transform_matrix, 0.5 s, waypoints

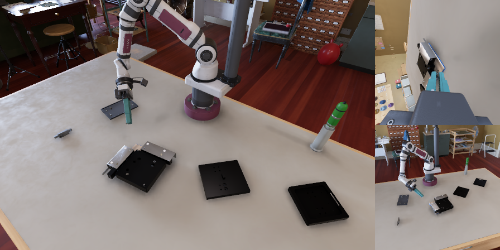R 320 -138 78, 53 61 -58, -48 -35 -81, 6. Camera 693 424 652, -59 -43 -68, -60 80 1
matrix: 0.699 -0.477 0.533 0.320 -0.707 -0.352 0.613 -0.138 -0.105 -0.806 -0.583 0.078; gripper: 0.006

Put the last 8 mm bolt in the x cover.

matrix: 0.327 -0.664 0.672 0.336 -0.727 0.277 0.628 -0.092 -0.603 -0.694 -0.392 0.085; gripper: 0.000
